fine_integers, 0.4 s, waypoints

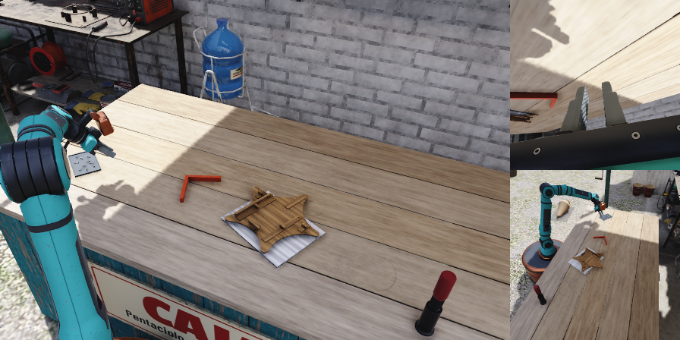R 635 393 869, 54 -35 -77, 53 85 -1, 20. Base. Camera -267 -566 1732, 73 32 -61, 41 -91 2
63526,39291,86916,6818,23635,-2553,1995,0,0,0

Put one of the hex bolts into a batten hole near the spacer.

63952,51156,85369,6459,21381,-3269,1995,-1,0,1
